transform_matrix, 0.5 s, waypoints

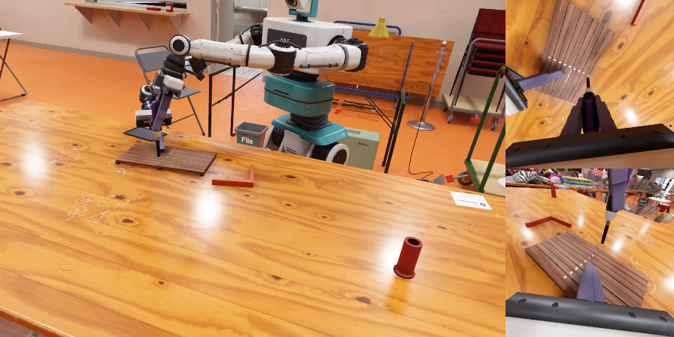R 611 -109 32, 23 82 -53, 96 -27 0, 0. L 670 -24 158, 33 -9 -94, 26 97 0, 27. Base. Camera 1171 1006 570, -60 -67 -44, -76 64 7
right matrix: 0.136 0.964 0.229 0.611 0.508 -0.266 0.819 -0.109 0.850 0.005 -0.526 0.032; gripper: 0.000
left matrix: -0.908 0.257 0.330 0.670 0.241 0.966 -0.089 -0.024 -0.341 -0.001 -0.940 0.158; gripper: 0.027
base: 0.000 0.000 0.000

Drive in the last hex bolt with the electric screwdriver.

right matrix: 0.139 0.964 0.225 0.610 0.513 -0.265 0.816 -0.109 0.847 0.002 -0.532 0.029
left matrix: -0.909 0.257 0.329 0.671 0.241 0.966 -0.089 -0.024 -0.341 -0.002 -0.940 0.158; gripper: 0.000
